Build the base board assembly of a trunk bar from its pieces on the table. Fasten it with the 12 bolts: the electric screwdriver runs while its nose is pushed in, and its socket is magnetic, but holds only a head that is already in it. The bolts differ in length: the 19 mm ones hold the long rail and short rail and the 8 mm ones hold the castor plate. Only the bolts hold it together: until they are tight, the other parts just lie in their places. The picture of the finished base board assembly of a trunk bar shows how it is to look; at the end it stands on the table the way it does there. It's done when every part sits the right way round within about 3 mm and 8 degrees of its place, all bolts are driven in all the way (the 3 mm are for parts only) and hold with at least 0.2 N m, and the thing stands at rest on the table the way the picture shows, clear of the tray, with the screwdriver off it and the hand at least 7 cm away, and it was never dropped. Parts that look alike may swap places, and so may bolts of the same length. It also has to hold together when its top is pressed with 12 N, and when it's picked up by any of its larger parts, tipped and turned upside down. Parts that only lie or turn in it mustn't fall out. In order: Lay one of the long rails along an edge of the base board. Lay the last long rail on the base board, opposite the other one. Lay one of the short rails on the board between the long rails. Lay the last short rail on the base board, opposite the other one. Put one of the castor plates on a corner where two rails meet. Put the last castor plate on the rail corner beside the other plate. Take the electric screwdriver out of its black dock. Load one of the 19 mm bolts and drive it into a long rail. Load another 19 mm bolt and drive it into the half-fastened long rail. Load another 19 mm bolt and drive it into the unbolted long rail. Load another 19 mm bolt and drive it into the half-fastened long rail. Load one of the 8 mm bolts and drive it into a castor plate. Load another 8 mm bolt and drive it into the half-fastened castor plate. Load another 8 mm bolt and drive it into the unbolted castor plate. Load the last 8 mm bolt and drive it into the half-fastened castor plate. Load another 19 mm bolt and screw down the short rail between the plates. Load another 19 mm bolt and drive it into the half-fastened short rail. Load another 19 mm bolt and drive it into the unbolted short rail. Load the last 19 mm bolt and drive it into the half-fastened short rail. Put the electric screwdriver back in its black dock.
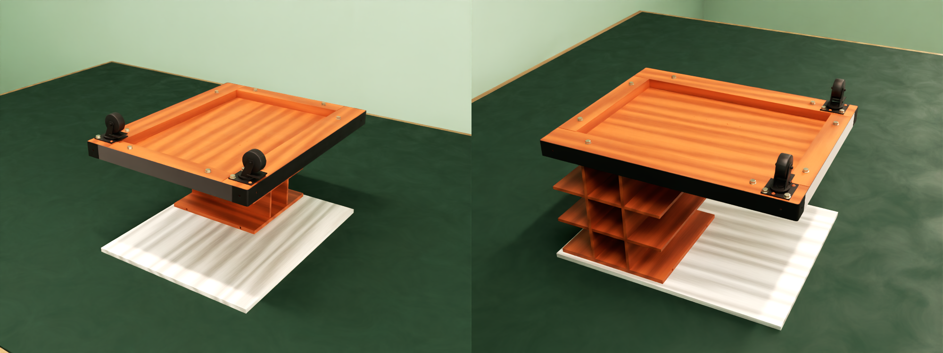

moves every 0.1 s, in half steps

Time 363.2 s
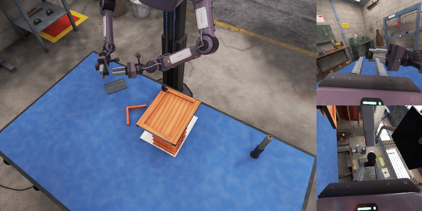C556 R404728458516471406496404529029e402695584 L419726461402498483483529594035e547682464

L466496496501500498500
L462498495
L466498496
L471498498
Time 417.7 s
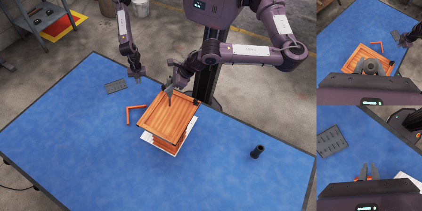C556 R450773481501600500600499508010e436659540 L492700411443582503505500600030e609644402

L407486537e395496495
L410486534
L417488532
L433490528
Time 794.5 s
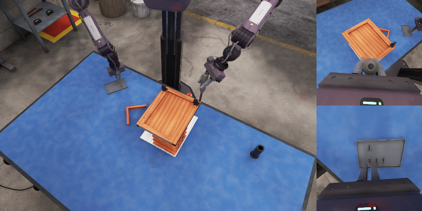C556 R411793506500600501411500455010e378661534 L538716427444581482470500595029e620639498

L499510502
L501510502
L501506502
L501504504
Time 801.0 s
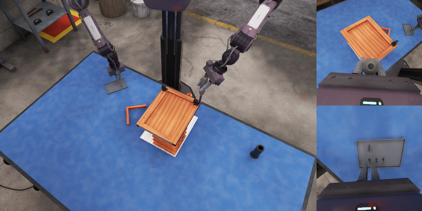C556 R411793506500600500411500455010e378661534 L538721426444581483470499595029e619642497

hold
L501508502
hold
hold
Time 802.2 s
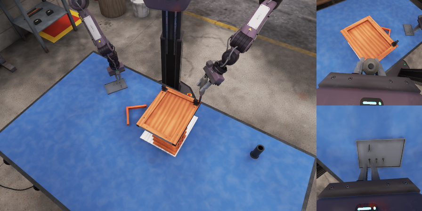C556 R411793506500600500411500455010e378661534 L538721426444581482469499595029e619642497

L501508504
hold
hold
L501510502
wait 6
R500502500 L501508502
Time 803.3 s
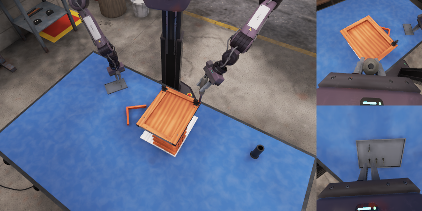C556 R411793506500600500411500455010e378661534 L538722426444581483470499595029e619642496

R500510500
R499518502
R498522501e513512485
R499522502
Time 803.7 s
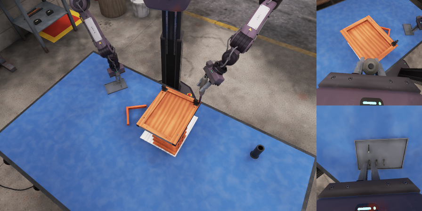C556 R410797506500600501411500454010e379663532 L538722426444581483470499595029e619642496

R498514499
R499506502
R500502500
hold
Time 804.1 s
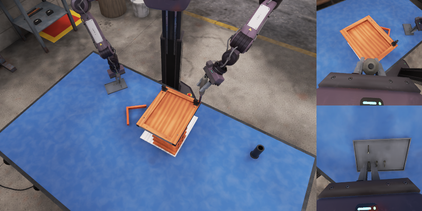C556 R410799506500600500411500454010e381664531 L538722426444581483470499595029e619642496

hold
L501510502
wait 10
R500502500500500500497
hold
hold
hold
hold
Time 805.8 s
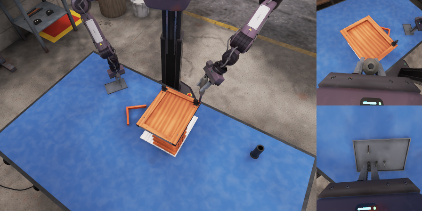C556 R410799506500600500411500455004e381664531 L538722426444581483470499595029e619642496

R504502501500500500497
hold
hold
R503500503
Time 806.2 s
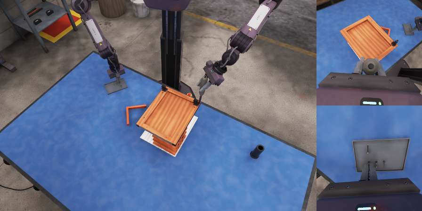C556 R410799506500600500411500455002e381664531 L538722426444581483470499595029e619642496

R503498503
R501494502502500501507
R500486500
R500478500500500500500
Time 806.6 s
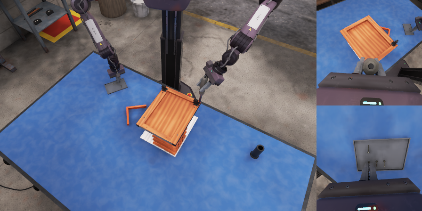C556 R410797506500600501411500455002e380663532 L538722426444581483470499595029e619642496

R500476500
R502476501
R502484501
hold
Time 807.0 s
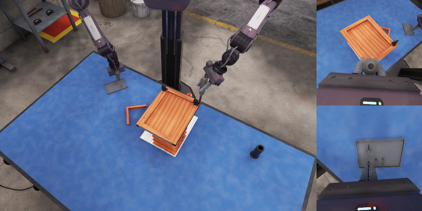C556 R410793506500600501411500455002e378660533 L538722426444581483470499595029e619642496

R499498502500500500507
hold
hold
hold
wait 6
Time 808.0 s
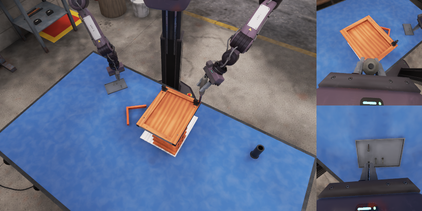C556 R410793506500600501411500455002e378660533 L538722426444581483470499595029e619642496

hold
hold
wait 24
R500496500 L501504502
R500490500 L501494502
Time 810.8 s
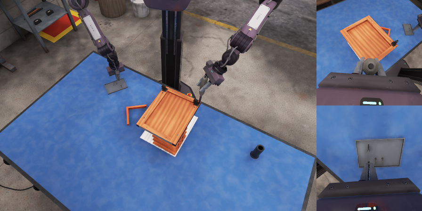C556 R410792506500600501411500455002e378660533 L538721426444581483470499595029e619642496

R502480501 L501474502
R502468501 L501454502
R506458495496500499500 L499434502500500500500
R510454486489500495500 L494432507
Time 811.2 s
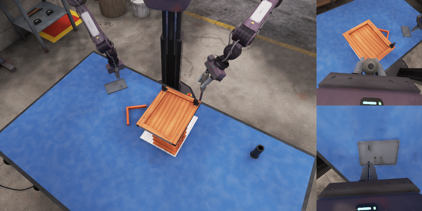C556 R411785504501600499411500455002e375656536 L538711426444581483470499595029e620639498

R517456472482500490500 L472436508503500503500
R527460452473500486500 L444446512506498508500
R533462439466500481500 L421452514507496512500
R536462436463500478500 L410454515506496514500
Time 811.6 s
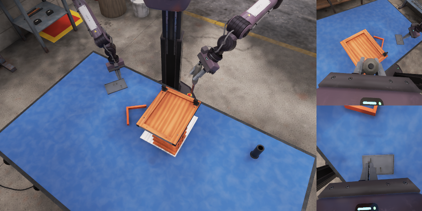C556 R418776493512597478411501455002e372651543 L525700428439578485468493594029e619639495

R538462436463498478500 L405460517507498512500
R538462436460500480500 L405464517507498512500
R539464434460500480500 L405468517505498512500
R539464434460500480500 L406474513503498509500
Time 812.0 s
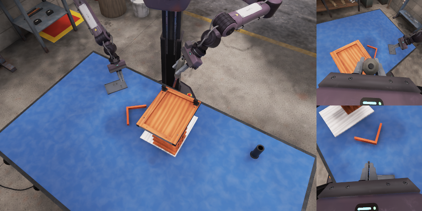C556 R426768478526583451411501454002e372651546 L504693432432573487467486593029e612645486

R539466432458500479500 L403480510503498505500
R539470432458500479500e515532477 L403488510501498502500e438522442
R541474433458500479500 L403496510
R540476435458500479500 L403502509497502497500
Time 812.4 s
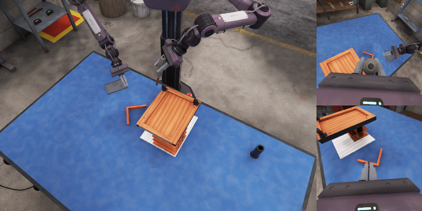C556 R434761463538559429411501454002e374657543 L482691433432572487467485593029e599650474

R540476435457500477500 L406510507495502494500
R540476435457500477500 L408520508494502492500
R542480437458500479500 L412528507493502489500e406506457
R541484439460500480500 L415532506491504487500
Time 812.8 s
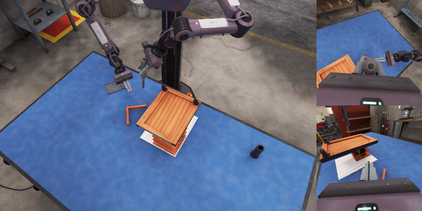C556 R443757448546527415412501453002e383672537 L461697434437576485468492594029e579653463

R535486448463500483500 L422534504491504487500
R527488458472502488500 L430534502491504487500
R525492466484502491500 L449530503493502489500
R522496469493500496500 L472530504495502494500
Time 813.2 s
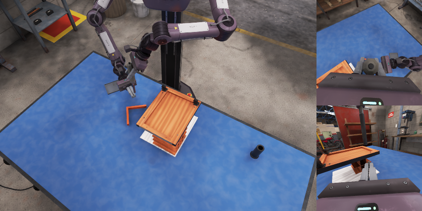C556 R449755438547507412412501453002e396684533 L446705434443581483470500595029e560654459

R518498476 L493530502
R513498485 L504528501
R507498492 L506520502500500500500
R504498495 L504510501
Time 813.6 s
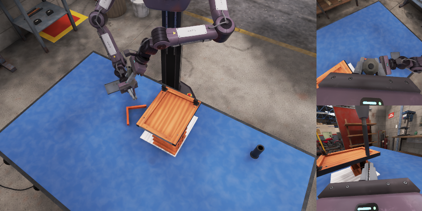C556 R450755435547507412412500453002e399686531 L446710434444581482470500596029e559656460

L501502502
hold
R503498503
hold
hold
